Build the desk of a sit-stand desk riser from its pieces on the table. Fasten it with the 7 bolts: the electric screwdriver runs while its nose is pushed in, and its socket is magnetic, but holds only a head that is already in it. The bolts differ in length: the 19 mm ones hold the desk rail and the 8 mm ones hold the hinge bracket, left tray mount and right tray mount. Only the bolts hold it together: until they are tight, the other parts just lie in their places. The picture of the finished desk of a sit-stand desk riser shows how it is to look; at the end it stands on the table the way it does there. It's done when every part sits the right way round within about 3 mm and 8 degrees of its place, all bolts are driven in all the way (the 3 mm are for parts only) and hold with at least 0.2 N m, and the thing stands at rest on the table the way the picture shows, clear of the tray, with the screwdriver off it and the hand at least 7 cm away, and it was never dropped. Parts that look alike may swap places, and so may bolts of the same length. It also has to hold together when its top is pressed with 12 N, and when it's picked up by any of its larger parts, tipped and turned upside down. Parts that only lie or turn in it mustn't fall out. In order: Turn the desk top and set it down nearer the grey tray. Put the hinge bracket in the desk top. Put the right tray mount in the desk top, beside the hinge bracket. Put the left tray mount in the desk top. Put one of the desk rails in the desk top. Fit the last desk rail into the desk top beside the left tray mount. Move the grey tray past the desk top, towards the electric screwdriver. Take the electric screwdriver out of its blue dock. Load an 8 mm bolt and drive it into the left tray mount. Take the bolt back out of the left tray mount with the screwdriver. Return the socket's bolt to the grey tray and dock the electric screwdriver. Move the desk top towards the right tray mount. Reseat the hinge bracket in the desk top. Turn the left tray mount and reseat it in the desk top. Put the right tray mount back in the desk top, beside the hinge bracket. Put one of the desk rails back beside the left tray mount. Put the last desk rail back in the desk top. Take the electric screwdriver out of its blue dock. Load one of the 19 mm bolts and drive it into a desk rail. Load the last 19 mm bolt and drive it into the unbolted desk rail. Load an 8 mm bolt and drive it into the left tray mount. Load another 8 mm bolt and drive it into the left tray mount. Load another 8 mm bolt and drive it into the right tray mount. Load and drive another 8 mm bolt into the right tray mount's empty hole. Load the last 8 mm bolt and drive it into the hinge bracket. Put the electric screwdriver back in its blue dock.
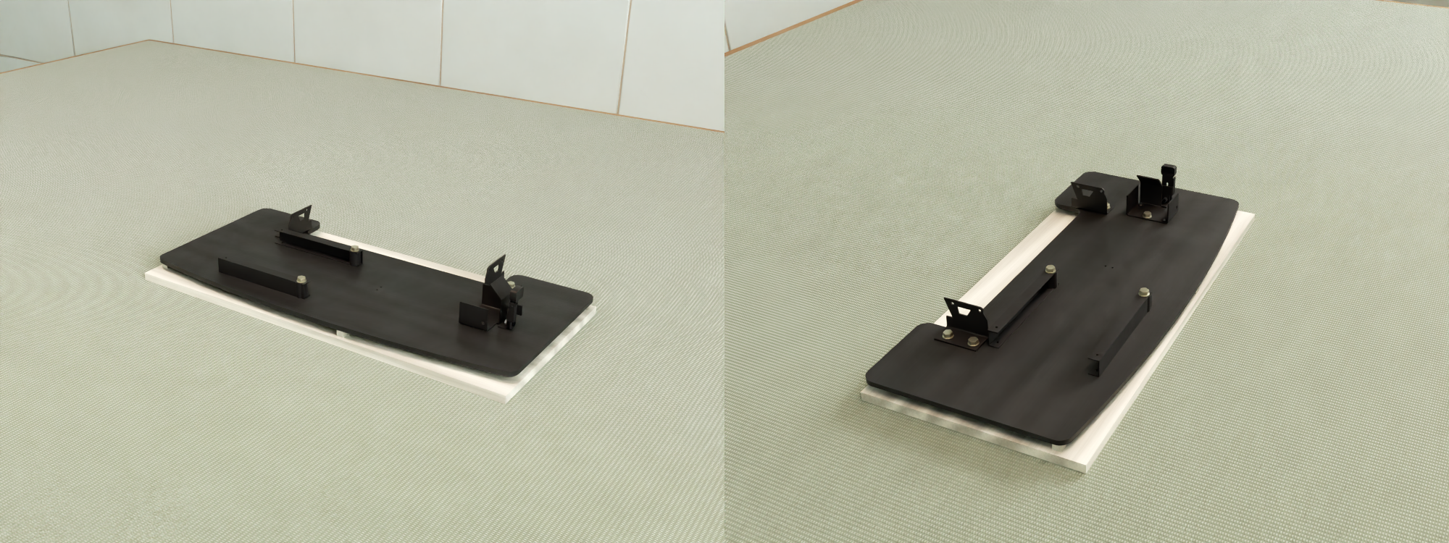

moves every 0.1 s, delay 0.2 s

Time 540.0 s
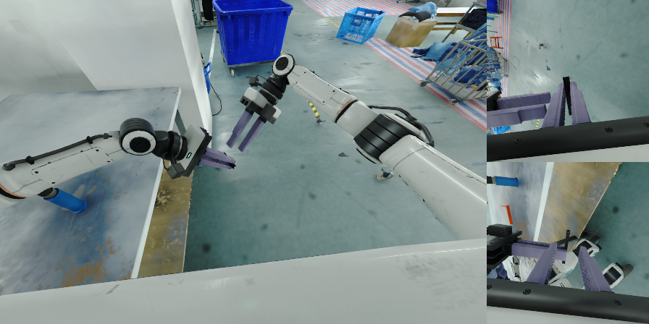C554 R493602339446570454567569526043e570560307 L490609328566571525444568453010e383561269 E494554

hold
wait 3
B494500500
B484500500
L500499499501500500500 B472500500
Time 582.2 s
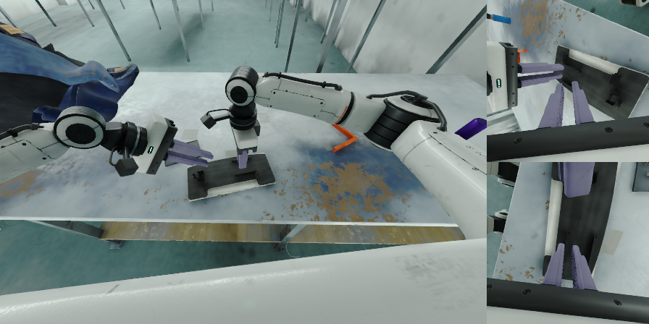C554 R498613331498600499478501598015e571552309 L474597323567570525446569453016e372553257 E494554

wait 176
B500500502
R497500500 L497500499500499500500 B500500510
R491500499500498500500 L491500497500498500500 B500500523
R483500499500496500500 L484500496500496500500 B500500536
R479499499500495500500 L481500495500495500500 B500500547
R480499498500495500500 L482500494500495500500 B500500556
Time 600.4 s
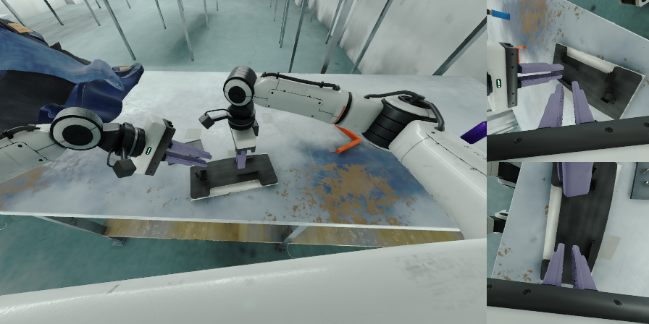C554 R496613331498600499477501597015e569552309 L472597322567570526446569452016e371552255 E494554

R482500498500495500500 L483500494500495500500 B500500564
R484500498500496500500 L486500495500496500500 B500500569
R487500498501497500500 L489500496500497500500 B500500573
R492500498501498500500 L492500497500498500500 B500500575
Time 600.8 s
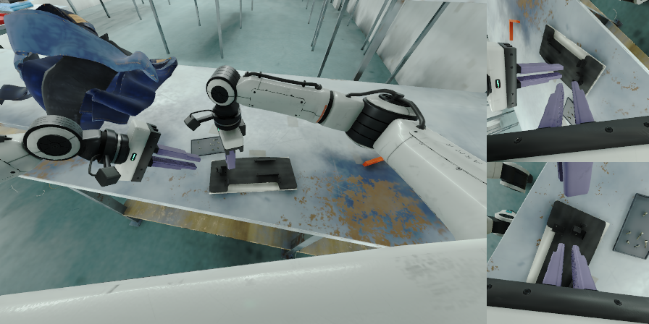C554 R489613330498600498471501596015e558551311 L465597320565570531449569448016e366550243 E494554

R495500499 L495500498 B500500574
R498500500 B500500570
R503500501 L503500501500501500500 B500500565
R507500501500501501500 L507500502500502500500 B500500558
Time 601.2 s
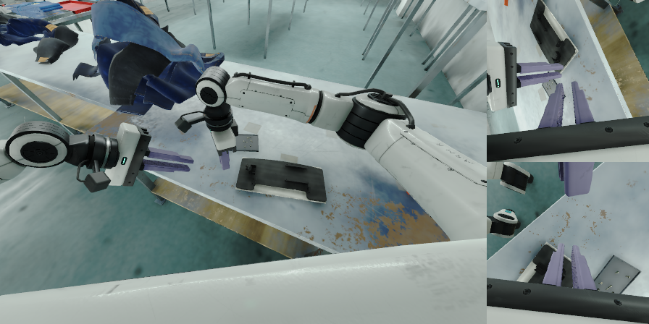C554 R484613329498600498467501594015e557551310 L461597319563570534452569446016e366548242 E494554

R510500501500503501500 L510500504500502500500 B500500549
R514501502500504500500 L512500505500503500500 B500500538
R517500502500504500500 L515500505500504500500 B500500527
R520500502500505500500 L518500506500505500500 B500500514
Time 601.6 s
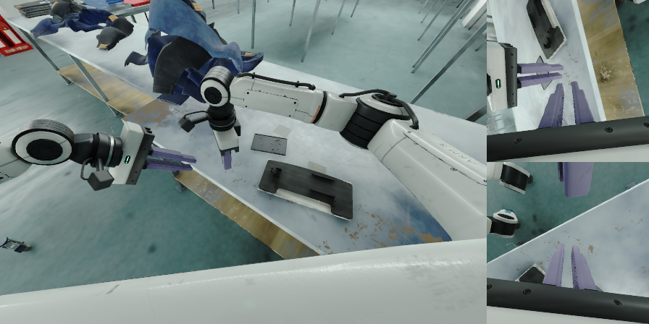C554 R486613330498600499469501595015e560552310 L463597320564570532451570448016e367549245 E494554

R521500502500505500500e520498499 L519500506500505500500e509503522
R519500501499504500500 L518500505500505500500
R513499501499503500500 L512500503
R506500500500502500500 L505500502500501500500
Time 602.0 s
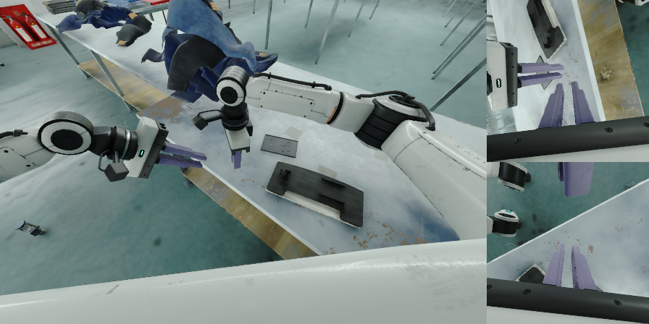C554 R495613331498600499476500597015e567551309 L471597322566570527447570451016e370551253 E494554

hold
R501500500 L501500500
hold
R500500500
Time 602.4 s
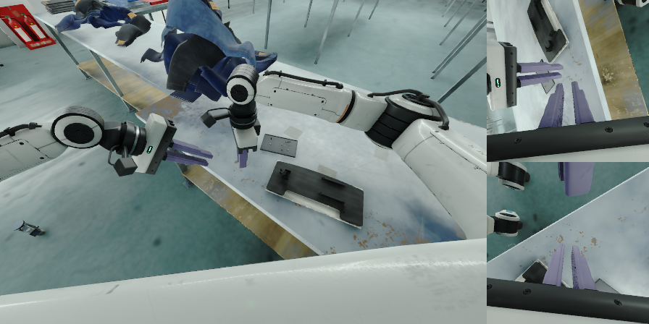C554 R498612331498600499479501598015e571551309 L474597323567570525446569453016e372552257 E494554

hold
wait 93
R502500502500501500512
R507501507500503500500
R514503514500505500537
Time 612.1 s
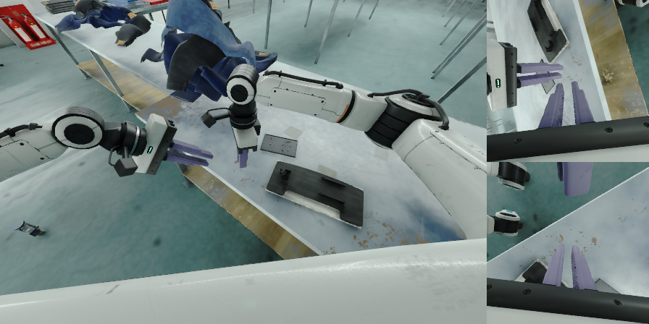C554 R498612331498600499479501598015e571551309 L474597323567570525446570453016e372552257 E494554

R522505521500508500500
R528505526500511499540
R531506529501512499540
R532507529501512500540
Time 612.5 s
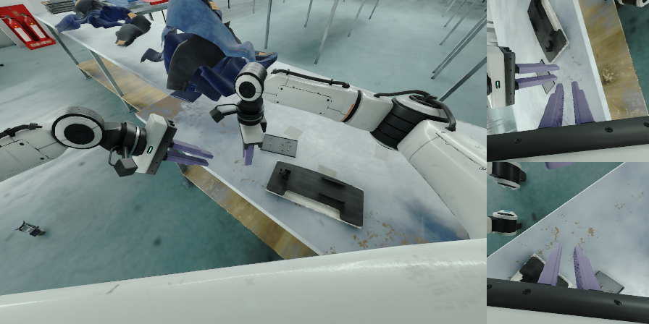C554 R504613337498600499486501599034e575551308 L474597323567570526446570453016e372552257 E494554

R532507529500512500530
R532507528500511499520
R531507528501511499500
R529507528501512499500
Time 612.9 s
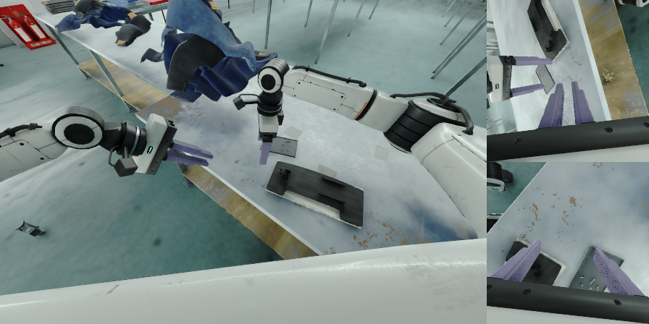C554 R518616349498600499505501600104e581552307 L474597323567570526446570453016e372552257 E494554

R529507528501511499500
R527507525501510499500
R522505519501508500500
R514503512501505500500e501496501
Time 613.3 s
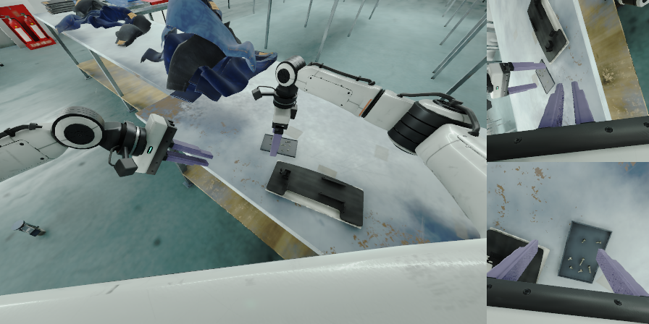C554 R532619362499600500522500598114e583552306 L474597323567570526446570453016e372552257 E494554

R507501505
hold
hold
hold
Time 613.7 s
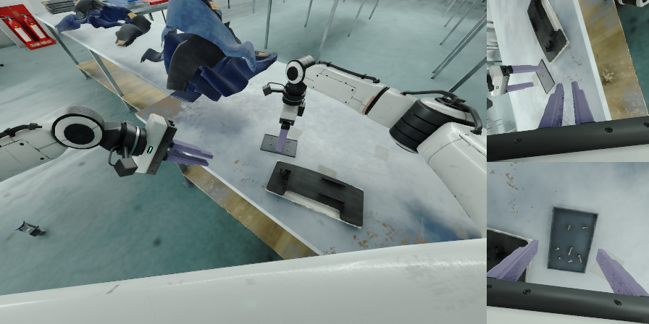C554 R539621367500600500530500595114e583551306 L474597323567570526446570453016e372552257 E494554

hold
hold
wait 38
R500506502
R500515504500501500500
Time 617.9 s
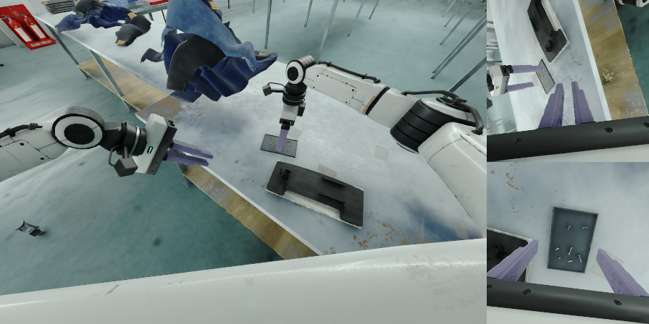C554 R539621367500600501530499595114e583551306 L474597323567570525446570453016e372552257 E494554

R500520503
R500520502
R500515501
R500509500
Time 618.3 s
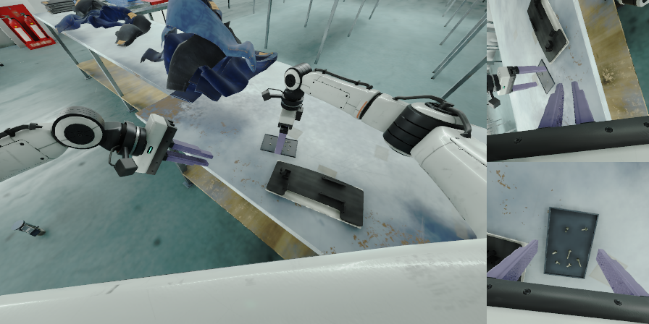C554 R539626368500600500531500595114e581553306 L474597323567570525446570453016e372552257 E494554

R500506500
R500505500
R500503500
hold
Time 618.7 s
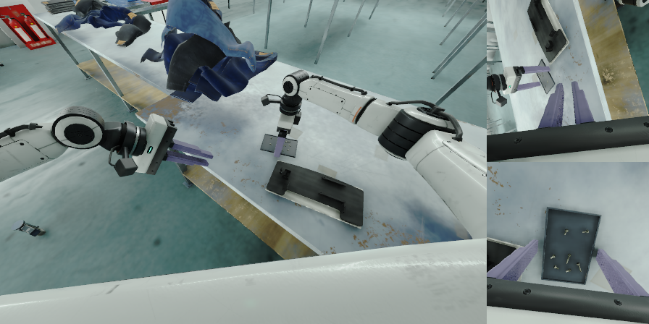C554 R539631369500600501531499595114e580556306 L474597323567570526446570453016e372552257 E494554

R500500500500500500460
hold
hold
hold
hold
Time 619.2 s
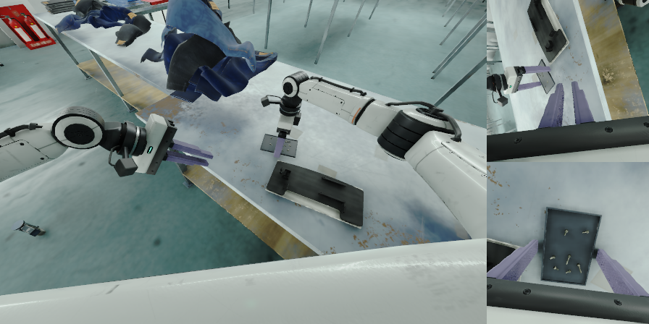C554 R539632369500600501531499595104e580556306 L474597323567570525446570453016e372552257 E494554

hold
hold
hold
hold
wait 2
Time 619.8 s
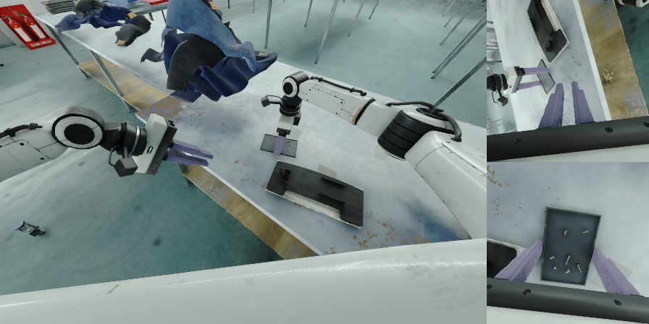C554 R539632369500600501531499595096e580556306 L474597323567570525446570453016e372552257 E494554

hold
hold
hold
hold
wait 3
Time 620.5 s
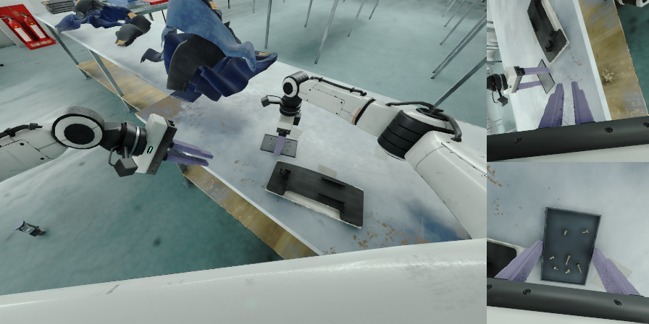C554 R539632369500600501531499595096e580556306 L474597323567570525446570453016e372552257 E494554

hold
R500495500
R500487501
R501476500500499500500
R502467498501496500500
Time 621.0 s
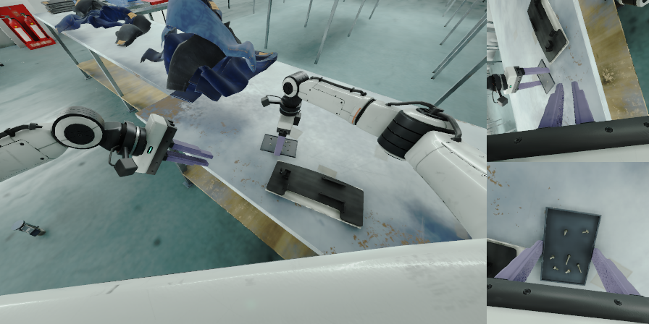C554 R539632368500600501531499595096e580556306 L474597323567570525446570453016e372552256 E494554

R506463491500489500500
R509463484500480500500
R512470478500473500500e528487492
R514480474500470500500
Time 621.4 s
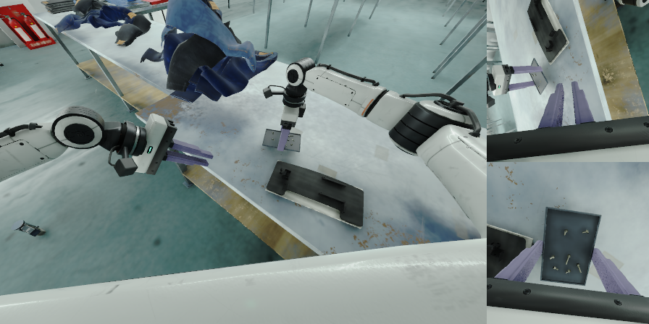C554 R540620367500600501523499597096e584551305 L474597323567570525446570453016e372552256 E494554

R515488473499469500500
R514491474499469500500
R514493474499468500500e524495486
R514495474500468500500
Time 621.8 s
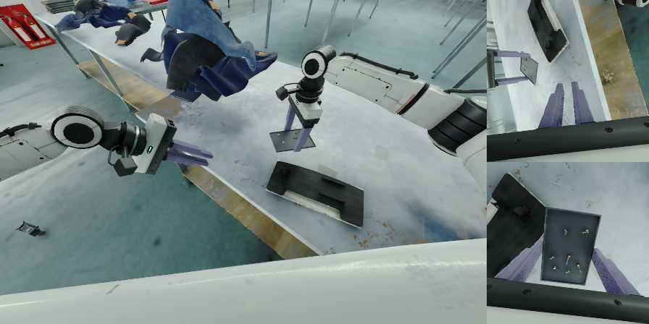C554 R546612356500600501478499598096e597548300 L474596323567570525446570453016e372552256 E494554

R515496475500469500500
R515497475499469500500
R514502475499470500500
R513509475500471500500
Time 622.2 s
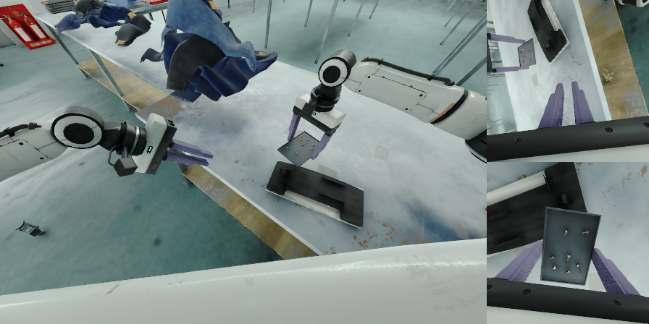C554 R552610345499600501434499576096e608546293 L474596323567570525446570453016e372552256 E494554

R511511478500475500500e515499485
R508510484499483500500
R504505491499491500500
R502500496500496500500
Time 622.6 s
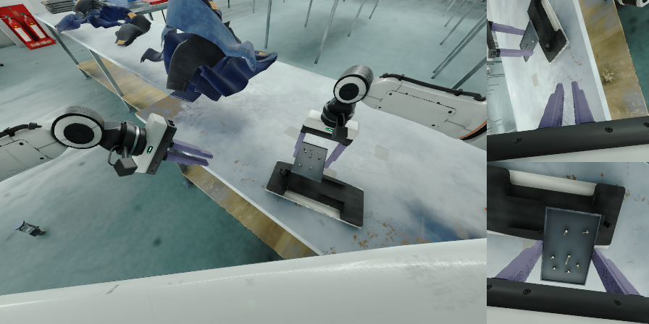C554 R558615334499600501408499540096e616547286 L474597323567570525446570453016e372552257 E494554

R500497500500499500500
hold
hold
hold
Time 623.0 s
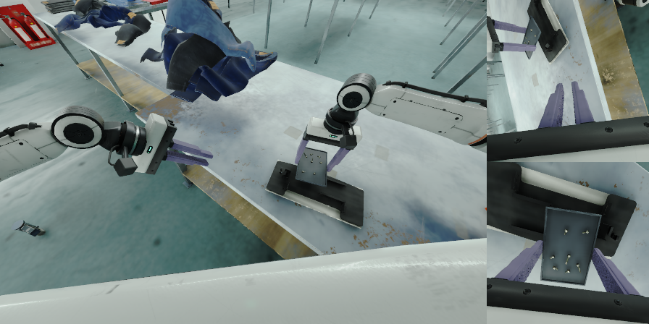C554 R559617332499600500405499532096e618547284 L474596323567570525446570453016e372552257 E494554

hold
R501497498 L501500500 B500500494
R506497496501501500500 L506500501500502500500 B500500483
R514497493500504500500 L513500502500504500500 B500500470
R520497490500505500500 L518499503500504500500 B500500458
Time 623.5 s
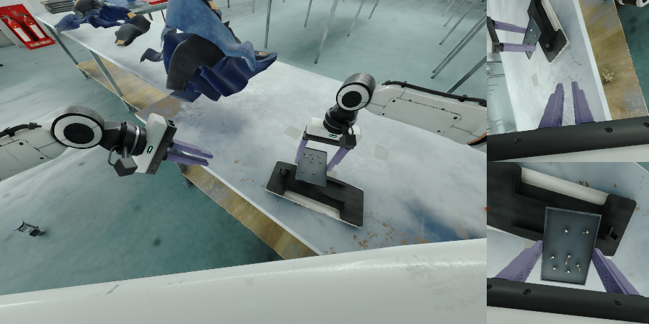C554 R559616331499600500405499532096e618547284 L474596323567570525446570453016e372552257 E494554

R520497488500505500500 L519500504500504500500 B500500448
R519497488500505500500 L518500503500505500500 B500500440
R516497490500504500500 L516500502500505500500 B500500433
R514497491500503500500 L513499501500503500500 B500500428
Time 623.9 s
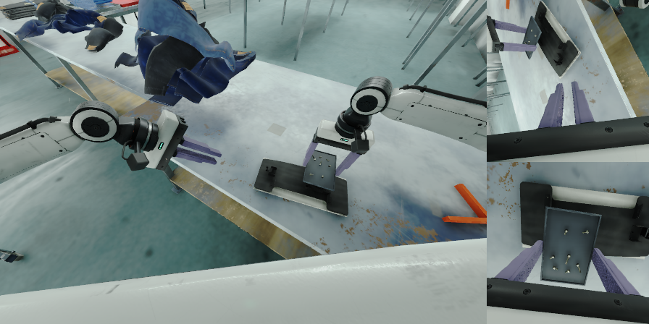C554 R565616328499600500407499537096e624546274 L480596324569569522444570455016e377554266 E494554

R510497493499503499500 L510499501500502500500 B500500425
R507497495 L507500500501502500500 B500500425
R503497498500501500500 L503500500 B500500428
R499497500 L498499499500499500500 B500500433
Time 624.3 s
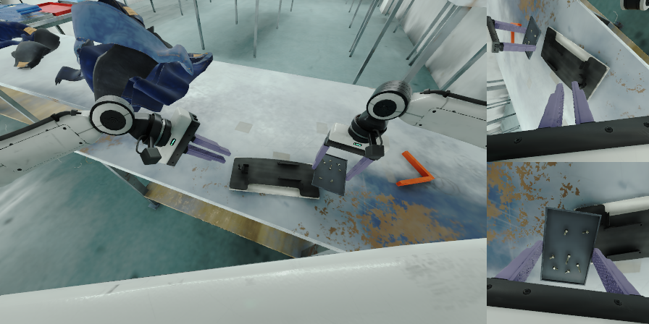C554 R572616324499600500410499543096e628544268 L487596325570570517441569459016e382555272 E494554

R494497503500498500500 L494499499 B500500439
R490497506500497499500 L491500499500498500500 B500500448
R487497508500497500500 L487500498500497500500 B500500458
R484497509500496500500 L484499497500496500500 B500500469
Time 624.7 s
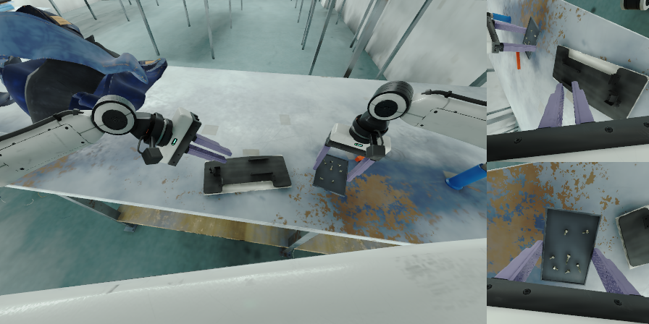C554 R572617324499600500410499543096e626544272 L487596325570570517441569459016e380555268 E494554

R482496510501495500500 L482500497500495500500 B500500482
R479496512501495500500 L480500496500494500500e487493482
R479497511500495500500 L480500495501495500500
R484497508500496500500 L485500497501497500500
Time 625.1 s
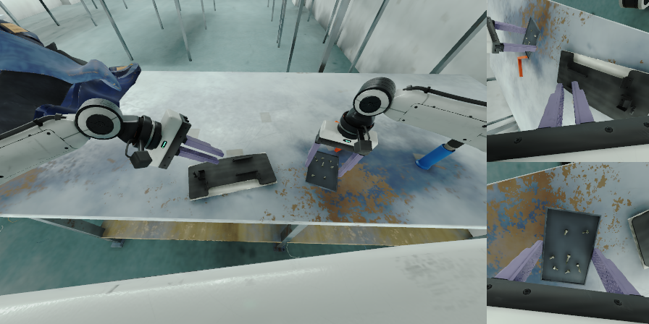C554 R566617328499600500407499537096e622546278 L481596324568570521443569456016e376554263 E494554

R492497504 L493500498500498500500
hold
hold
L499500500
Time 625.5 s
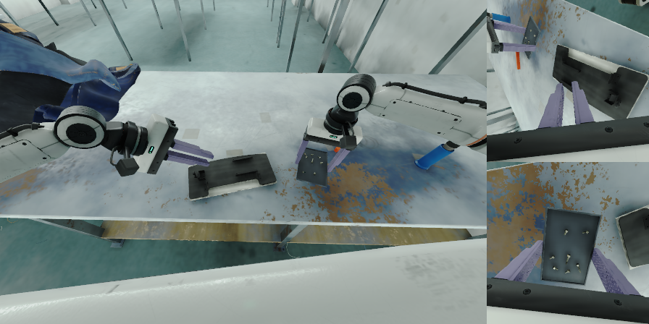C554 R559617331499600500405499532096e618548284 L474597323567570526446570453016e372552257 E494554

R499497500
hold
hold
hold
hold
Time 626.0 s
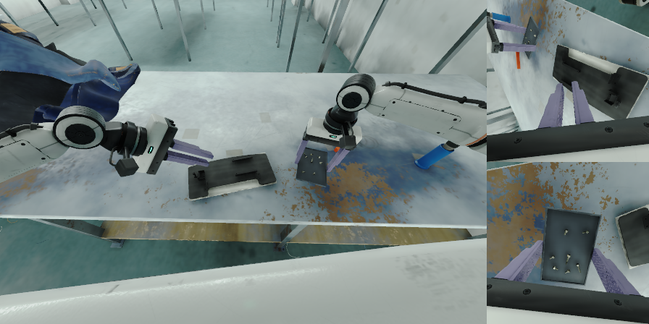C554 R559617331499600500405499532096e618548284 L474597323567570526446569453016e372552257 E494554

hold
R500498500
R499506500
R498515500
R497520499500499500500
R497520499
R498518500
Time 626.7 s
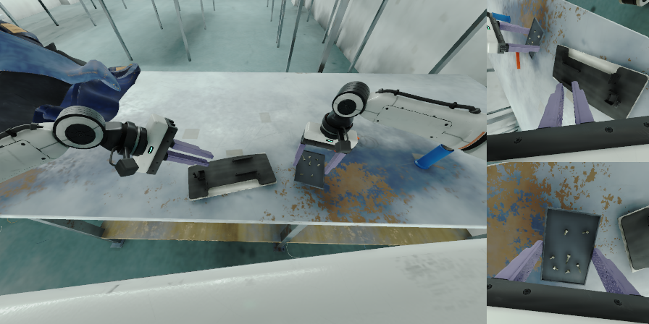C554 R559622332499600500405499532096e617549284 L474597323567570526446569453016e372552257 E494554

R498515500
R499509500
R500503500
hold
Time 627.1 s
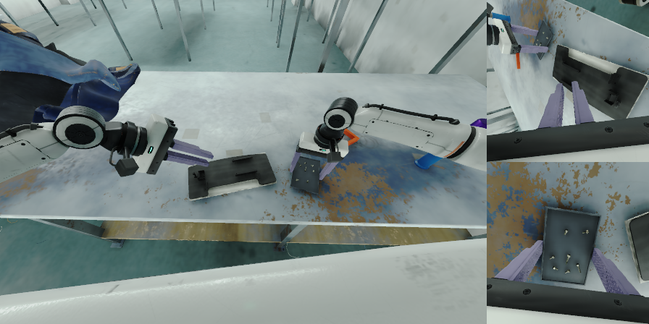C554 R558631331499600500405499532096e616553284 L474597323567570526446569453016e372552257 E494554

hold
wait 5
R500500500500500500518
hold
hold
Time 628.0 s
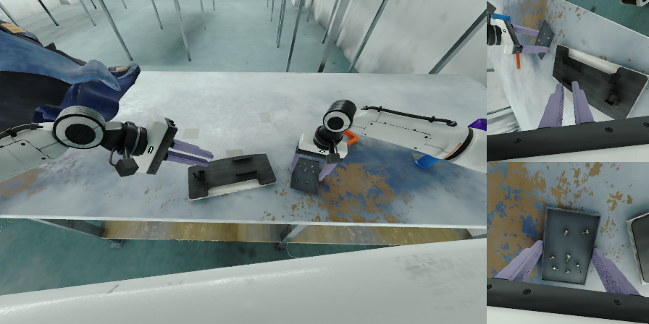C554 R558632332499600500405499532096e616553284 L474597323567570526446569453016e372552257 E494554

hold
R501499499
R501492499
R500482500
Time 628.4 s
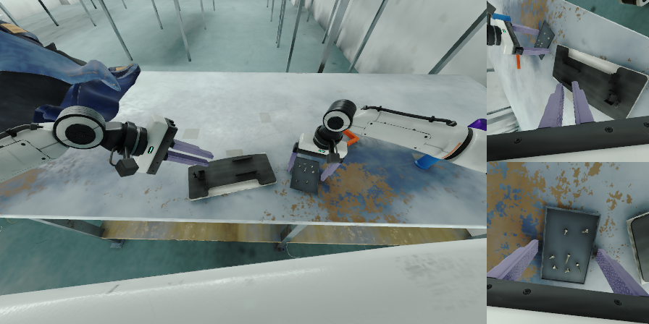C554 R558632332499600500405499532114e616553284 L474597323567570526446569453016e372552257 E494554

R500471499
R499463498
R499467499
R500478500
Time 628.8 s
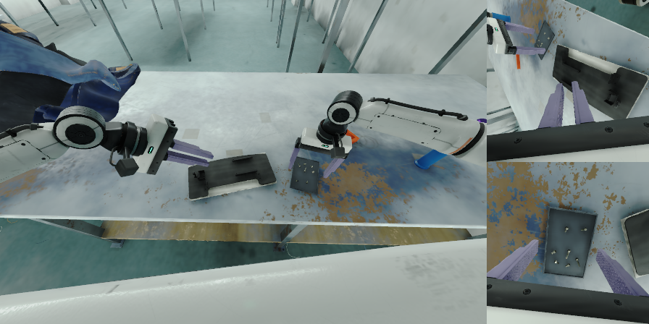C554 R558624332499600500405499532114e617551284 L474597323567570526446569453016e372552257 E494554

R501489500
R500496500
hold
hold
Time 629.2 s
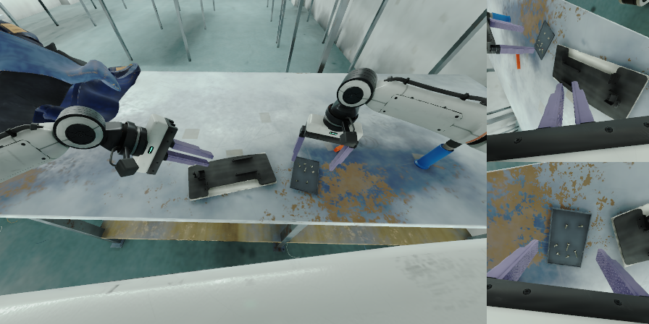C554 R558614332499600500405499532114e617547284 L474597323567570526446569453016e372552257 E494554

hold
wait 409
B500500498
R502500499 L502500500 B500500494
R506500498500501500500 L505500501500501500500 B500500488
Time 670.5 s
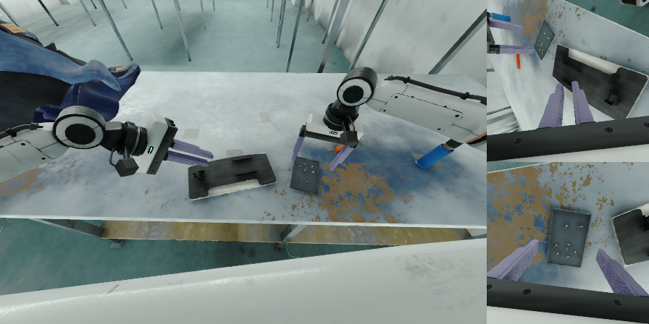C554 R558613331499600500405499532114e617547285 L474597323567570526446569453016e372552257 E494554

R509500496500502500500 L508500502500502500500 B500500482
R510500495500502500500 L510500502500503500500 B500500476
R510500495500502500500 L510500502500503500500 B500500470
R510500494500503500500 L510500502500503500500 B500500465
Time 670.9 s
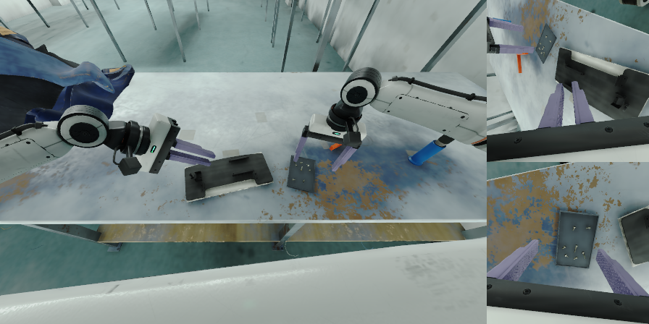C554 R560613331499600500405499533114e619547282 L476597323567570525445570453016e374553260 E494554

R510500494500503500500 L509500502 B500500459
R510500495500502500500 L509500502500502500500 B500500454
R510500495500502500500 L509500502500503500500 B500500449
R509500495500502500500 L509500501 B500500444
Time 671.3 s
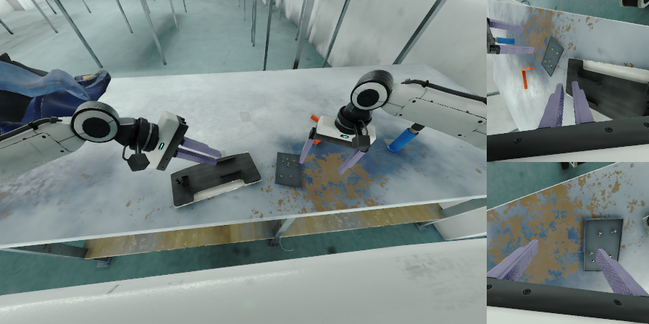C554 R564613328499600500407499537114e622546279 L481597324568570522443570456016e376554263 E494554

R508500495500503500500 L509500501500502500500 B500500440
R508500495 L508500501500502500500 B500500436
R508501495499502500500 L507500501500502500500 B500500432
R507500495500502500500 L507500501 B500500429
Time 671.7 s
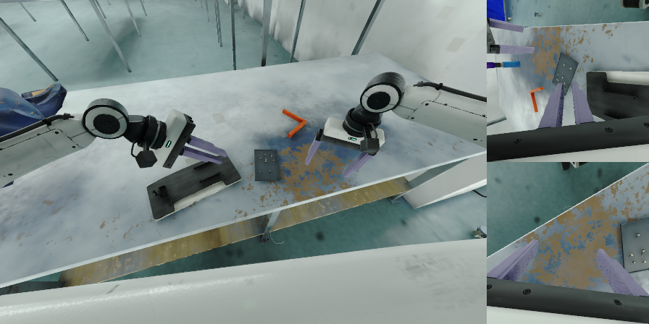C554 R568613326499600500408499539114e626546272 L484597325569570519442570458016e380555269 E494554

R506500496500502500500 L506500501500501500500 B500500426
R505500496 L505500501501501500500 B500500423
R505500497500501500500 L505500501501501500500 B500500421
R505500497 L505500500500501500500 B500500419
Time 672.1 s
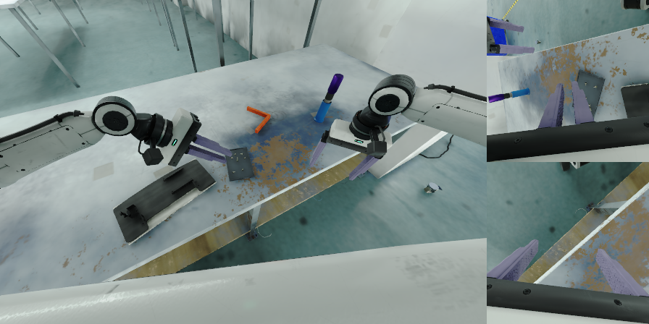C554 R571613324499600500409499542114e628545268 L487597325570570517441570459016e382555272 E494554

R504500498500501500500 L504499500500501500500 B500500418
R502500498 L502499500500501500500 B500500417
R501500498 L501500500 B500500417
R501500499 L501500500 B500500416
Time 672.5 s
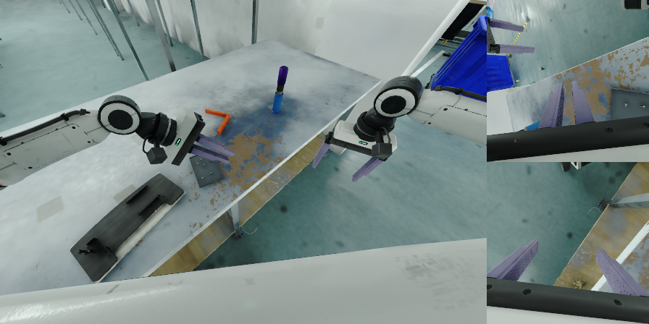C554 R574613323499600500410499544114e628544270 L490597326570569516440570461016e382556270 E494554

R501500499 L501500500 B500500417
B500500418
R499500500 L499500500 B500500419
R498500501e498497504 L498500500 B500500420
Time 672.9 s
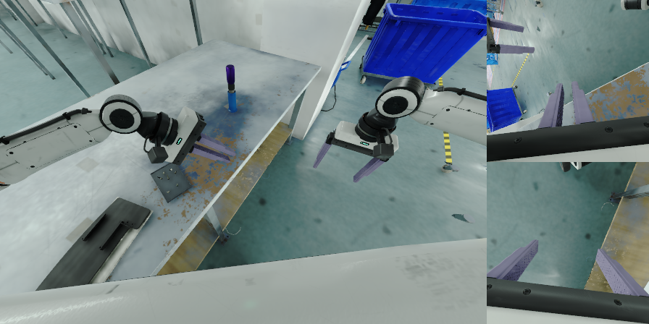C554 R574613322499600500410499544114e630544265 L490597326570569516440570461016e384556274 E494554

R498500502 L498500500 B500500422
R497500503 L497500499500499500500 B500500425
R496500503500499500500 L496499499 B500500428
R496500503 L495500499500499500500 B500500432
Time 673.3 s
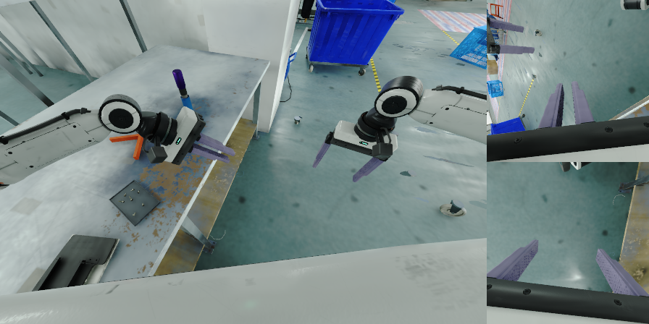C554 R573613322499600500410499544114e628543270 L490597326570569516440570461016e382556270 E494554

R495499503500498499500 L494500499500498500500 B500500435
R494499504 L494500499 B500500439
R494500504500498500500 L494500500500498500500 B500500443
R493500504 L493500500500498500500 B500500448
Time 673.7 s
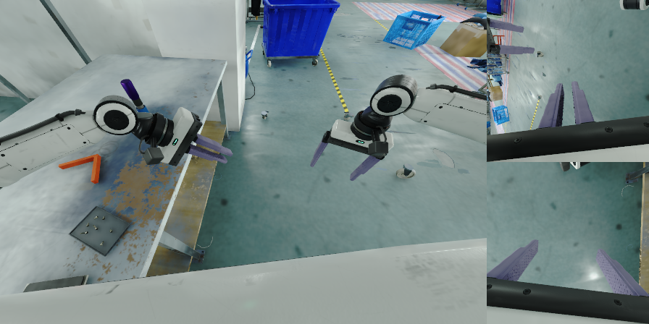C554 R572613324499600500409499542114e627544272 L488597325570570517441570460016e381555269 E494554

R492500505500498500500 L492500499500498500500 B500500453
R492500505500498500500 L492500498500498500500 B500500458
R491500505500498500500 L491500499500498500500 B500500463
R491500505500498500500 L491500499500498500500 B500500468
